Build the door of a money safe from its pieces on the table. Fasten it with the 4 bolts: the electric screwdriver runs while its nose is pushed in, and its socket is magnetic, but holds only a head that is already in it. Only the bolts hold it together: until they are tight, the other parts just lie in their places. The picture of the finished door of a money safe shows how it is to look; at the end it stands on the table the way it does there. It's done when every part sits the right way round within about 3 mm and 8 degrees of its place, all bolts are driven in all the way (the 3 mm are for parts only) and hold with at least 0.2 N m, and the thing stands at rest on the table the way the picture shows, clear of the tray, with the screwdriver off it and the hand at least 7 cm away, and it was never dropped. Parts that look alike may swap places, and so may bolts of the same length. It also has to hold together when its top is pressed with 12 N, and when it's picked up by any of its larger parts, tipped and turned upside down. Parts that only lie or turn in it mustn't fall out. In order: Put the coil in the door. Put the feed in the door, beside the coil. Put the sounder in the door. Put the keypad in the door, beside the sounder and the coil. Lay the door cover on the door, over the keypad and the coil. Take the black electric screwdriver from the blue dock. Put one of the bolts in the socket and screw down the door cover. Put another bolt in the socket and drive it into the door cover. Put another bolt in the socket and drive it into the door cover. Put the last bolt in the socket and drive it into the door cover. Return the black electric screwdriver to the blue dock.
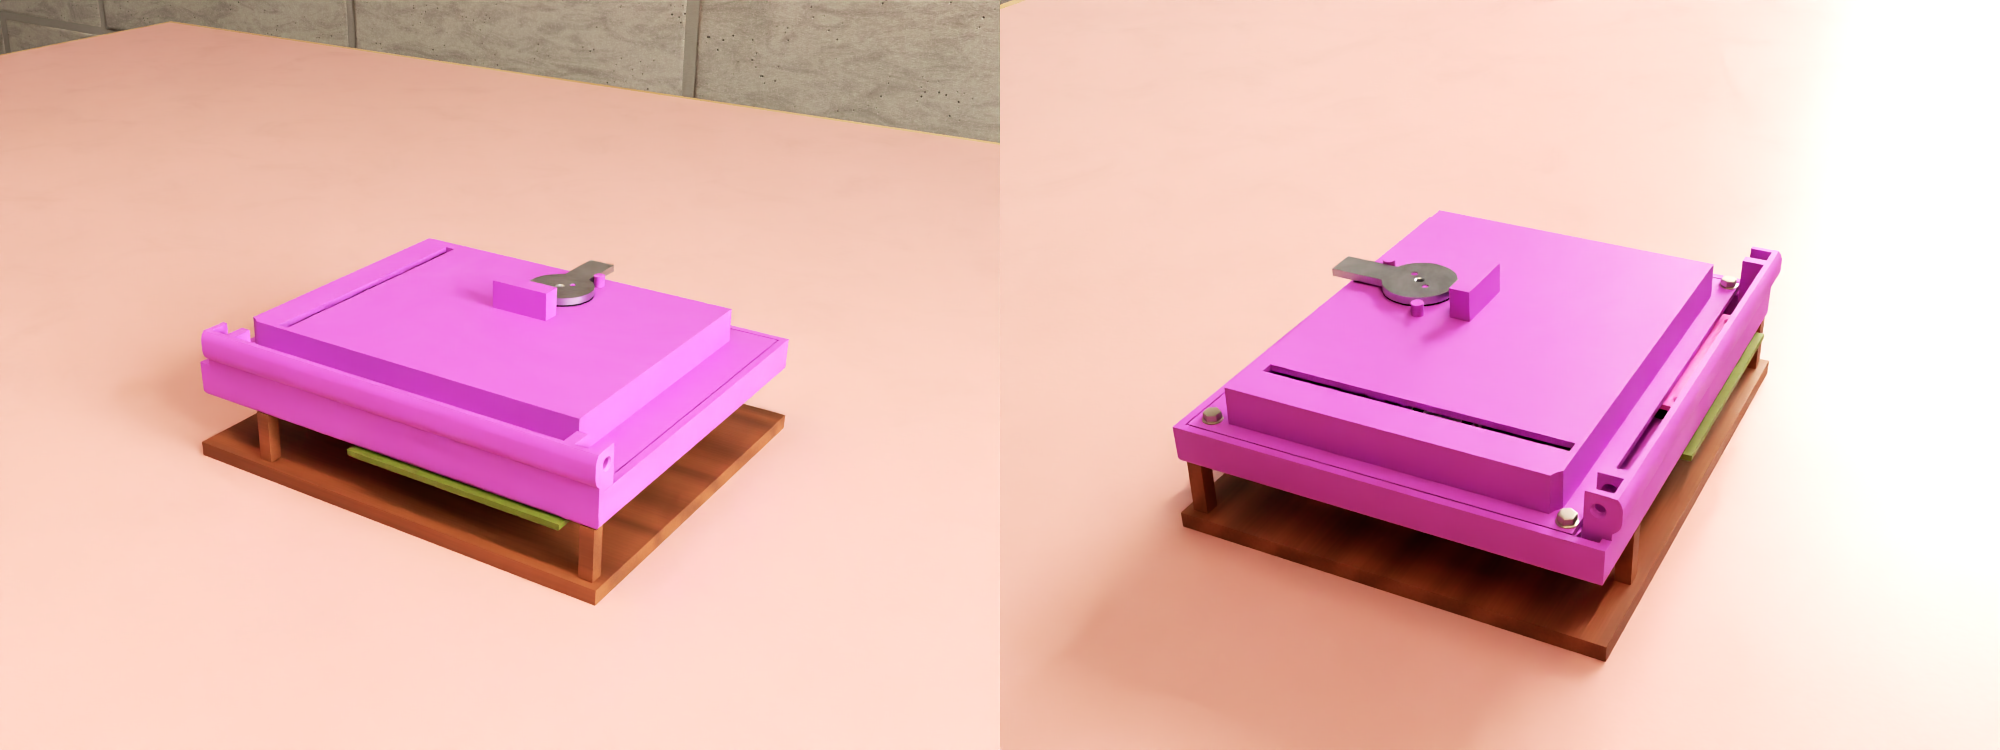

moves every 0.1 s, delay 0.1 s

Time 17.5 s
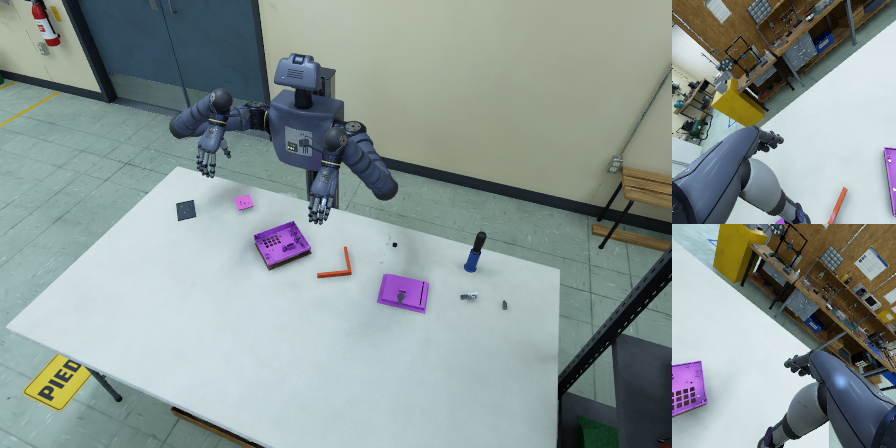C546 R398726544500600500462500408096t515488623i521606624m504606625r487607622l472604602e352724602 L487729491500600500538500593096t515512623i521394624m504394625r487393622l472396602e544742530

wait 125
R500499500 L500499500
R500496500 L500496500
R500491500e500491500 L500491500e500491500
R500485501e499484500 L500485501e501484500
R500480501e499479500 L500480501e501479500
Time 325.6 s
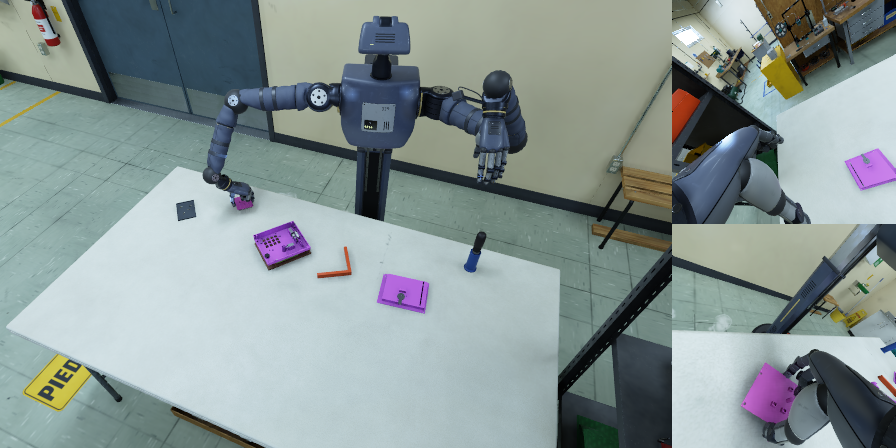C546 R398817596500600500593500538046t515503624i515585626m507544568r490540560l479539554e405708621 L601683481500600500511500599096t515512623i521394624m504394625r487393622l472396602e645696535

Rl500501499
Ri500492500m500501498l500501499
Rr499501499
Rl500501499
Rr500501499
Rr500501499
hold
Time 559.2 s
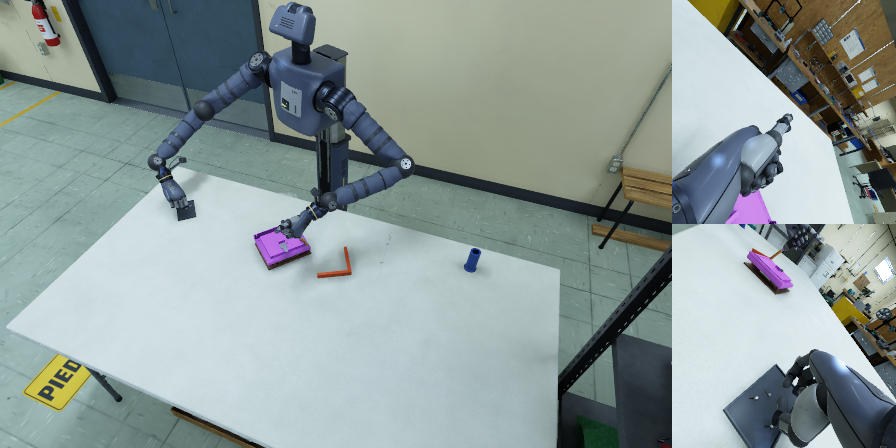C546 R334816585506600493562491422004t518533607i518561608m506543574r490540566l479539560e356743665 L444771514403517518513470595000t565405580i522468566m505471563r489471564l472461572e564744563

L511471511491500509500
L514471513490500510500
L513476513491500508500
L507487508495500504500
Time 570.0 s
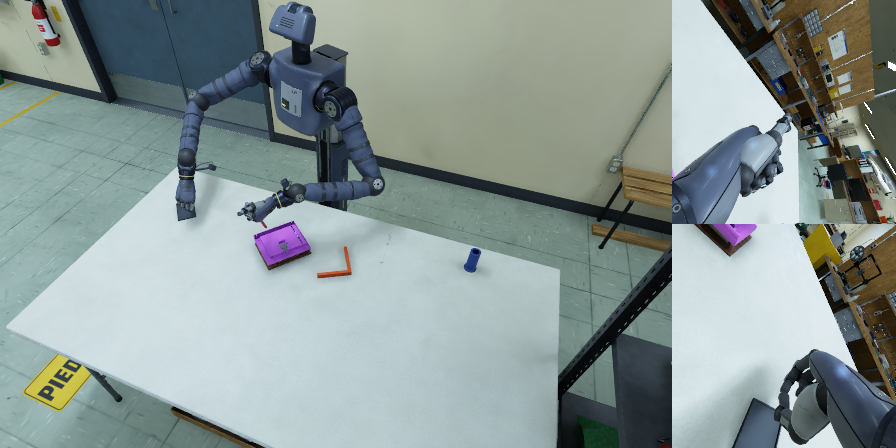C546 R347806573474596504515508401000t518539606i519551608m507545563r490543556l478542551e351735671 L409758525403493525526462589000t565405580i522468566m505471563r489471563l472462572e536767563

R516491496495511514500 L462504505508502500500
R515492496495510513500e507512493 L464505505507502500500
R512494497496508511500 L468506504506502499500
R508496498497505507500 L467507505507502499500
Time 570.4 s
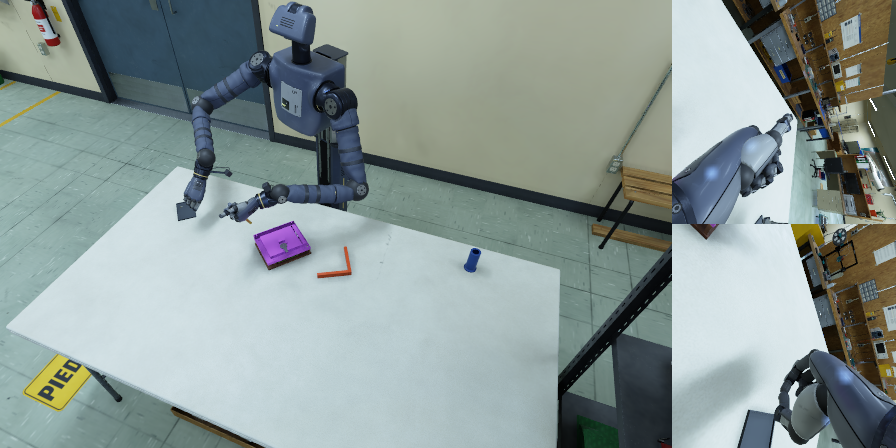C546 R353802571456590504497503400000t518539606i519551608m507545563r490543556l478542551e354741669 L393760528404490527529453583000t565405580i522468566m505471563r489471563l472462572e520771562

R503498500499502503500 L462507508508502499500e464502499
L463507509507502499500
L468506507506501499500
L467507505506501499500
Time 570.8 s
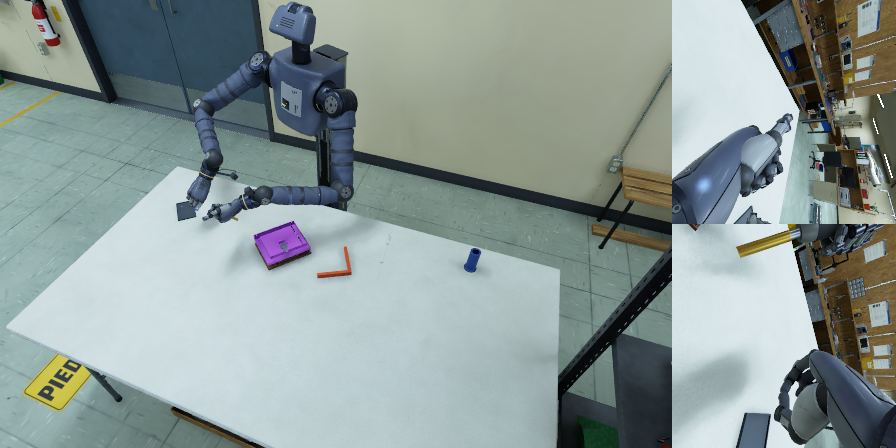C546 R354801570450587504492500400000t518539606i519551608m507545563r490543556l478542551e355742668 L378763531405487529532444577000t565405580i522468566m505471563r489471563l472462572e505772561

R501500500 L462508505507502499500
L462507506507502499500
L467507506507502498500
L470509506506502498500e473491497
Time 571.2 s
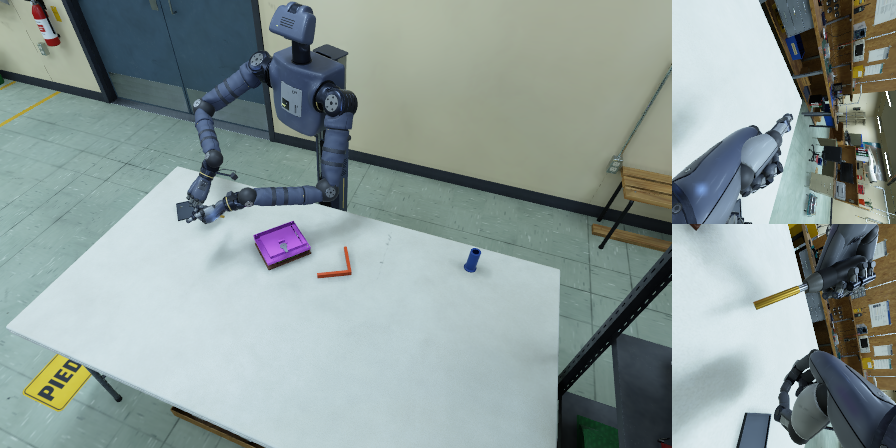C546 R354801570450587504492500400000t518539606i519551608m507545563r490543556l478542551e355742668 L360767534406484531534436569000t565405580i522468566m505471563r489471563l472462572e487770562

L471512505505501499500
L480515503504501499500
L492518501
L499513500
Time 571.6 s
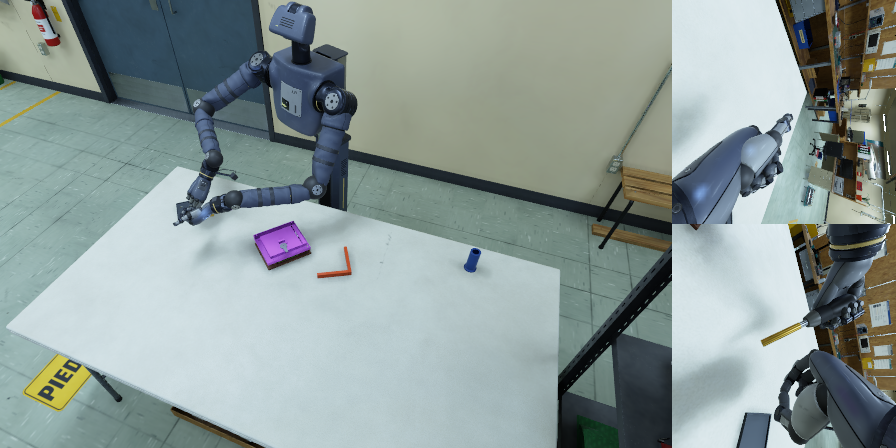C546 R354801570450587504492500400000t518539606i519551608m507545563r490543556l478542551e355742668 L350771536407482532535431564000t565405580i522468566m505471563r489471563l472462572e480768561

L501505500
hold
hold
hold
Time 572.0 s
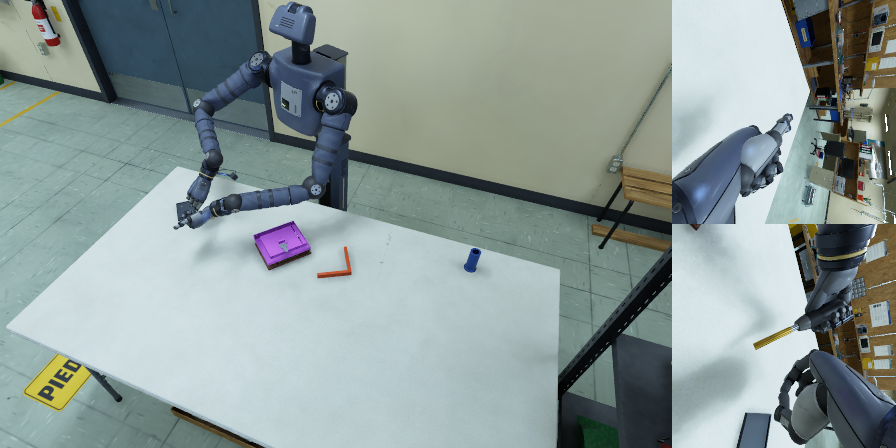C546 R355801570451587504492500400000t518539606i519551608m507545563r490543556l478542551e355742668 L350775536407483532535431564000t565405580i522468566m505471563r489471563l472462572e479767561

hold
hold
hold
hold
L500499500
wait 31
R502500500500498500500
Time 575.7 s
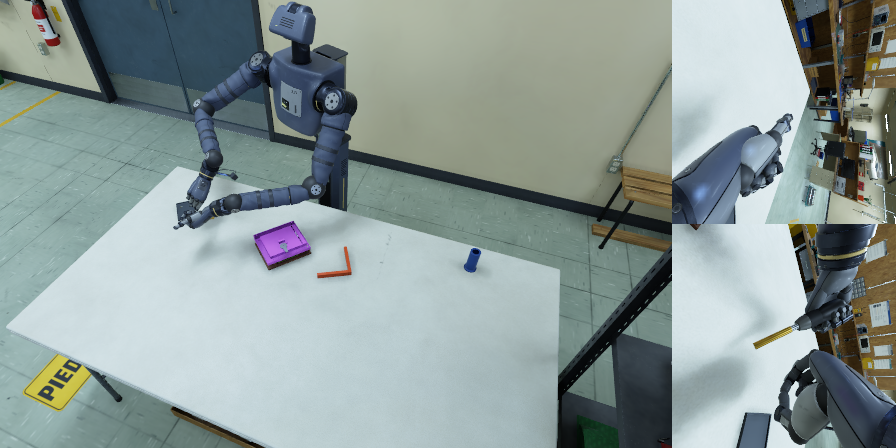C546 R354801570451587504492500400000t518539606i519551608m507545563r490543556l478542551e355742668 L350775536407483532534431564000t565405580i522468566m505471563r489471563l472462572e479767561

R505502501500492501500
R508503503499487501500
R509504503499485500500
R510504503499483500500
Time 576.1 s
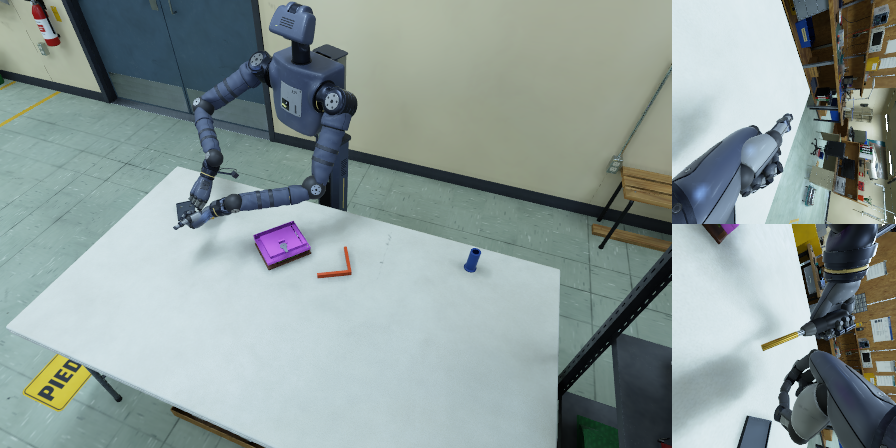C546 R358802571450586495509499400000t518539606i519551608m507545563r490543556l478542551e354741671 L350775536407483532535431564000t565405580i522468566m505471563r489471563l472462572e479767561

R509504502499483501500
R509504502499484501500
R509504502499484500500
R509503502499484500500
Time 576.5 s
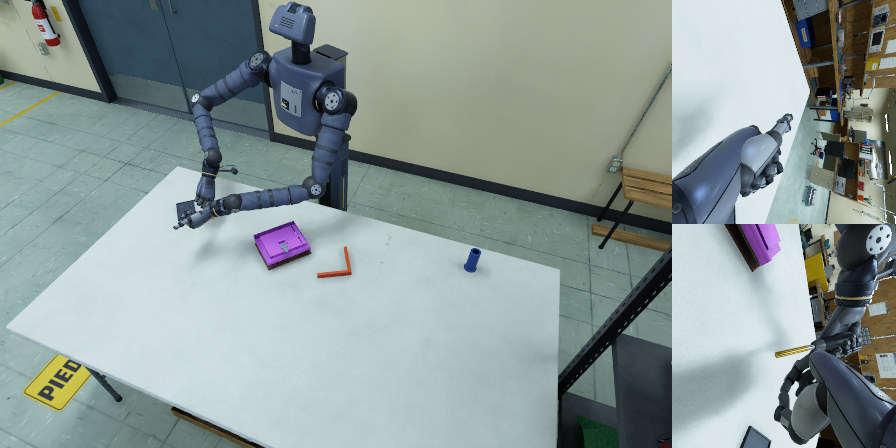C546 R361804571451586483530499405000t518539606i519551608m507545563r490543556l478542551e353740674 L350775536407483532535431564000t565405580i522468566m505471563r489471563l472462572e479767561

R508504502499484500500
R507504501499485500500
R507504500499485500500
R507504500499485500500
